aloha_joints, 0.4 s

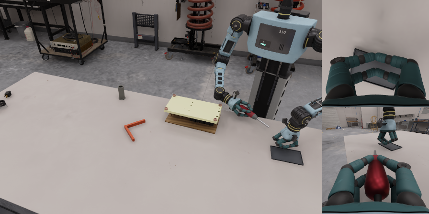R joints -2 20 -33 87 107 -52 -13, 361 40 63, 12 98 -15, 99 -12 0, 5, tips 20 -11 129, 19 11 129, -19 6 127, -19 -7 128. L joints 55 54 -84 87 75 -63 -15, 463 280 18, 0 -11 -99, -66 74 -8, 0, tips 19 5 109, 19 -6 109, -19 -4 108, -19 4 108. Torso joints 741. Base. Camera 1558 374 929, -62 -52 -59, -65 76 0
[0.958, 0.947, -1.463, 1.519, 1.314, -1.104, -0.264, 0.00, 0.019, 0.005, 0.109, 0.019, -0.006, 0.109, -0.019, -0.004, 0.108, -0.019, 0.004, 0.108, -0.040, 0.348, -0.573, 1.515, 1.867, -0.902, -0.228, 0.05, 0.020, -0.011, 0.129, 0.019, 0.011, 0.129, -0.019, 0.006, 0.127, -0.019, -0.007, 0.128, 0.741, 0.000, 0.000, 0.000]

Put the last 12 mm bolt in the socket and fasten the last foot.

[0.978, 0.987, -1.521, 1.595, 1.333, -1.063, -0.784, 0.00, 0.019, 0.003, 0.108, 0.019, -0.002, 0.106, -0.019, -0.003, 0.107, -0.019, 0.003, 0.107, -0.032, 0.331, -0.584, 1.500, 1.856, -0.893, -0.230, 0.00, 0.019, -0.001, 0.125, 0.019, -0.005, 0.122, -0.019, -0.004, 0.122, -0.019, 0.004, 0.123, 0.741, 0.000, 0.000, 0.000]
